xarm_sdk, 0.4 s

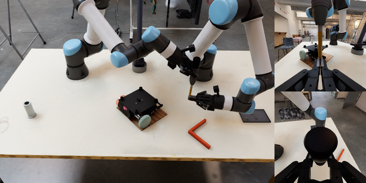R 431 262 291, 14 77 -63, 98 -18 1, 33. L 436 284 127, -17 -98 3, -98 17 0, 1. Camera 1334 13 937, -76 -2 -65, -2 100 0
right.set_servo_cartesian([431.4, 261.6, 290.7, 179.4, -51.3, 80.4])
right.set_gripper_position(327)
left.set_servo_cartesian([435.6, 284.1, 127.3, -8.2, -88.3, 88.2])
left.set_gripper_position(10)

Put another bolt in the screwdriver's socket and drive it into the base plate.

right.set_servo_cartesian([431.3, 261.5, 290.3, 179.5, -51.0, 80.2])
right.set_gripper_position(231)
left.set_servo_cartesian([435.6, 284.2, 128.3, -8.2, -88.3, 88.2])
left.set_gripper_position(159)
